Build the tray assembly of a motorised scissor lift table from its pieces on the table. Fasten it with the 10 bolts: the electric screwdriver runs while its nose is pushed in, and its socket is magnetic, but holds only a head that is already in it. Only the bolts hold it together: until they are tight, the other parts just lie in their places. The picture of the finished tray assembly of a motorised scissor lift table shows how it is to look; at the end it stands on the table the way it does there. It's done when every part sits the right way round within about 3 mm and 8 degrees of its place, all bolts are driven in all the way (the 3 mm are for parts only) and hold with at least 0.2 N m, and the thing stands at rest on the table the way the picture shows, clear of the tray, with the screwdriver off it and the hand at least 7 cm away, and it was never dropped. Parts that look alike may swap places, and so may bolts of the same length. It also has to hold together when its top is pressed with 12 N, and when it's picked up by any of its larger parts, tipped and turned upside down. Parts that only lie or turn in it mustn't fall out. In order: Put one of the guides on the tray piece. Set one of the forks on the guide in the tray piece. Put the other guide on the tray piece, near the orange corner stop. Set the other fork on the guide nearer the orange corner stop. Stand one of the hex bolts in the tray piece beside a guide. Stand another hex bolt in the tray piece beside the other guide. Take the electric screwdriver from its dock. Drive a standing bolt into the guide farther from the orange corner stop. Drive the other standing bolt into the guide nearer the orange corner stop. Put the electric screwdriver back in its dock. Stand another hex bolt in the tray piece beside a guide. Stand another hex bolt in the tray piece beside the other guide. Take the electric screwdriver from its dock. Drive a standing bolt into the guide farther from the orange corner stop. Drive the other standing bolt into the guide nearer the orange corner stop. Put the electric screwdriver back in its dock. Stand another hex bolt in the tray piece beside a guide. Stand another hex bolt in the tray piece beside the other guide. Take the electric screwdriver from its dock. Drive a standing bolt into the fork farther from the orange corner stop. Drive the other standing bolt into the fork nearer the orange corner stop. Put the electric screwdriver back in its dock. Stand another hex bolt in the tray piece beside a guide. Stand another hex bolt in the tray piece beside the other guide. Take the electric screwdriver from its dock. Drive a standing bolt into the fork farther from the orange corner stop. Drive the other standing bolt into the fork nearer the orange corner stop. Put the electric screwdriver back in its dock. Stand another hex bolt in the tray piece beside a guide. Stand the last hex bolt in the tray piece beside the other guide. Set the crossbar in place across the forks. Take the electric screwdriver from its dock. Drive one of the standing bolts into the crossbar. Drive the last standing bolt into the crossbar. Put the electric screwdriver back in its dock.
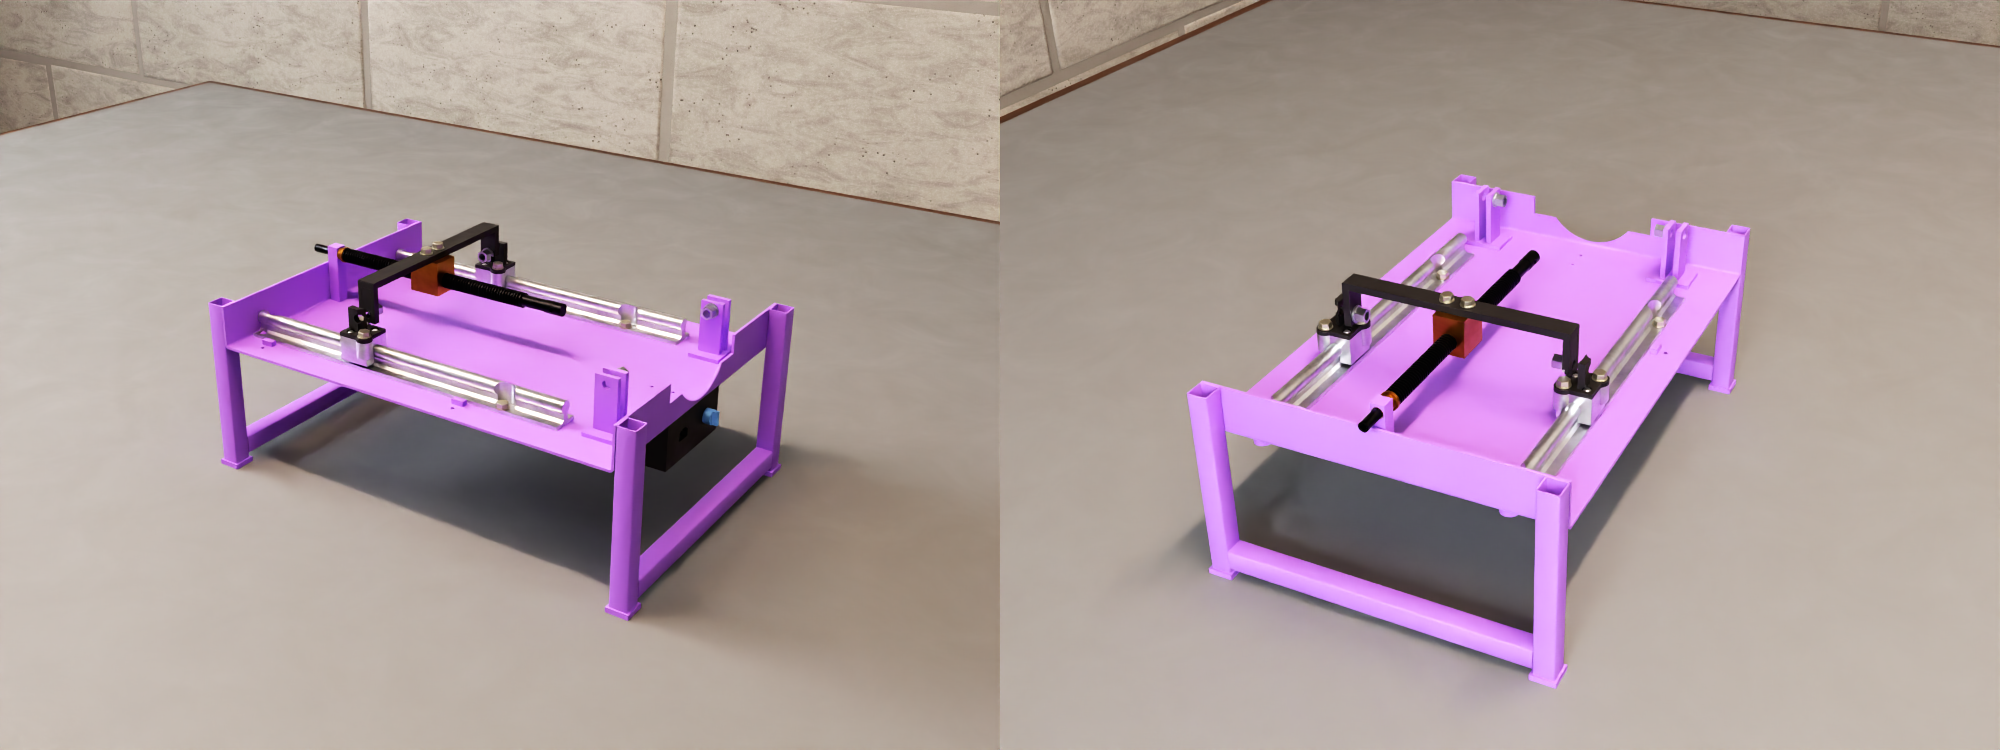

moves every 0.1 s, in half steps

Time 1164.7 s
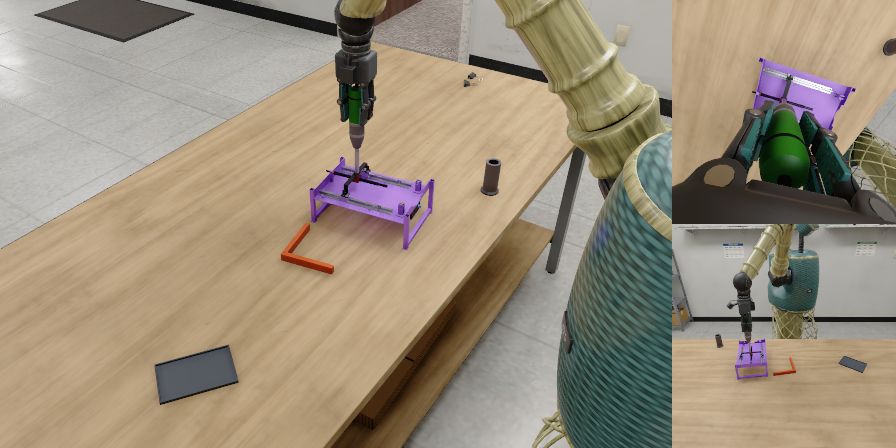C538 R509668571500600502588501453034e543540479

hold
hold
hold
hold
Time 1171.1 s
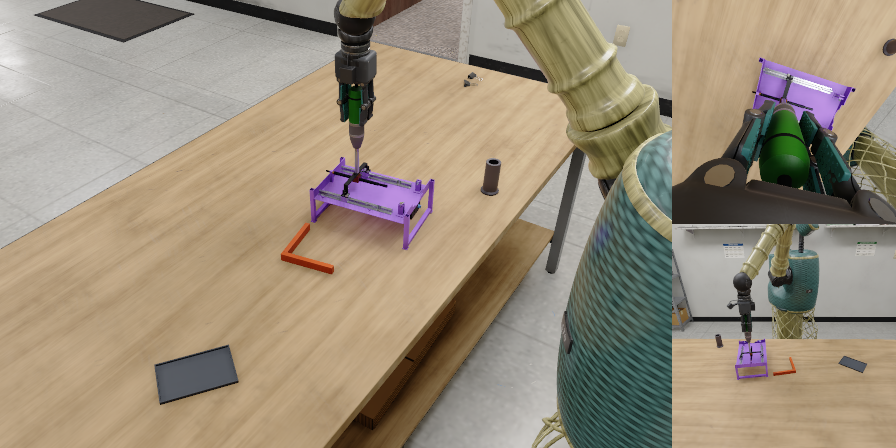C538 R509668571501600502588501453034e543540479

hold
hold
hold
hold
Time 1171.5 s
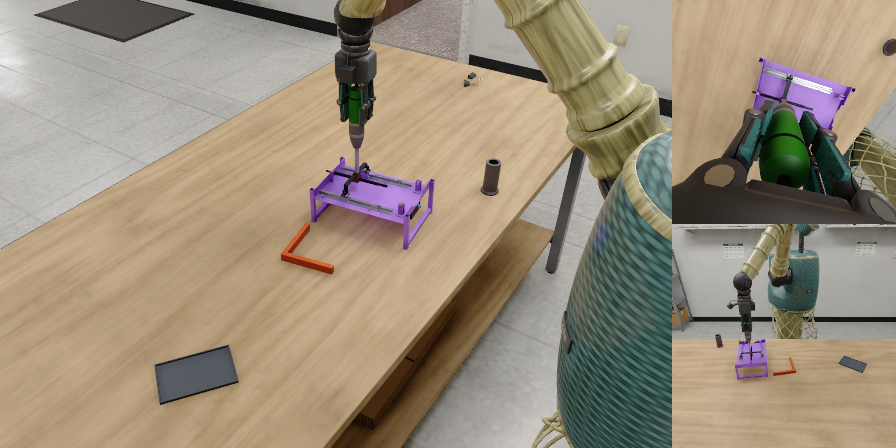C538 R509668571501600502588501453034e543540479

hold
hold
hold
hold
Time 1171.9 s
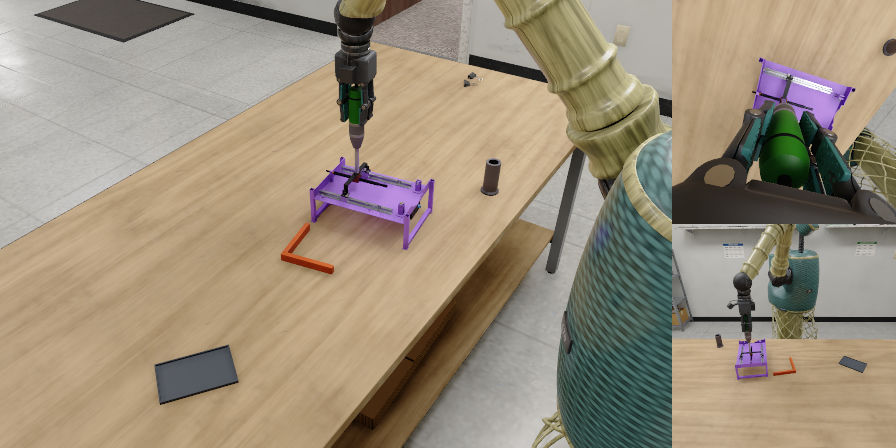C538 R509668571501600502588501453034e543540479

hold
hold
hold
hold
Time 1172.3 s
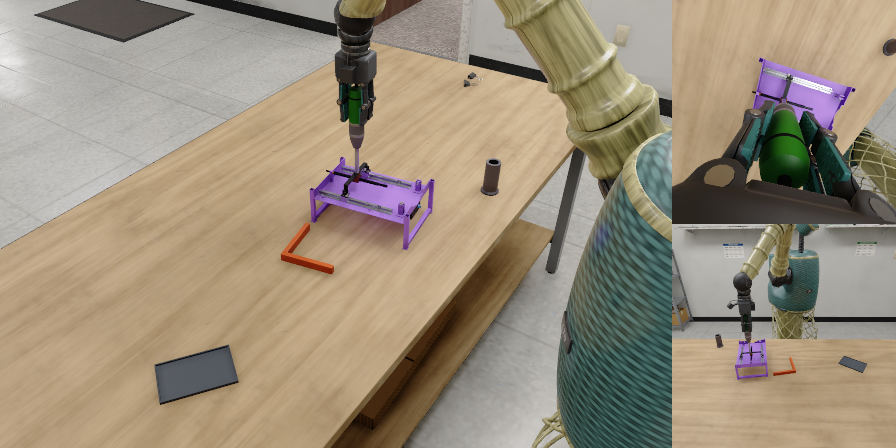C538 R509668571501600502588501453034e543540479

hold
hold
hold
hold
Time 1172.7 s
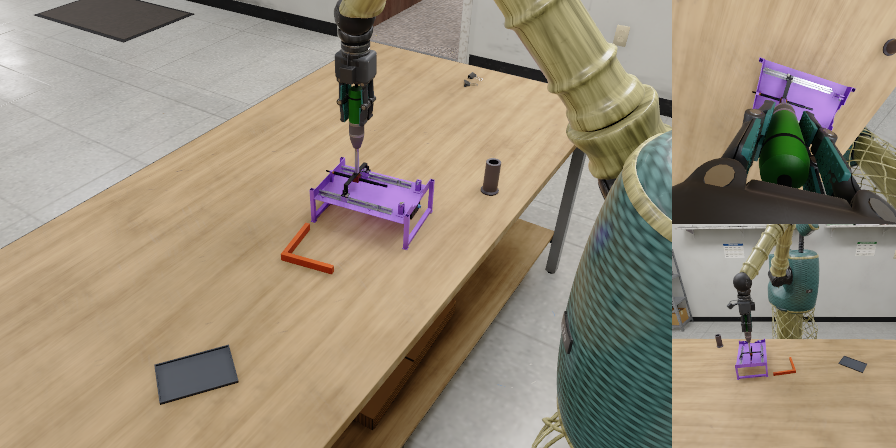C538 R509668571501600502588501453034e543540479

hold
hold
hold
hold
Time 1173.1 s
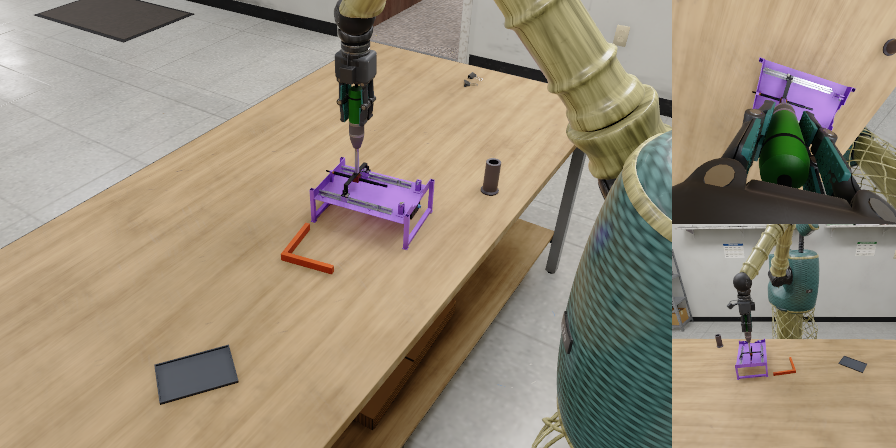C538 R509668571501600502588501453034e543540479

hold
hold
R500506500
R500504500
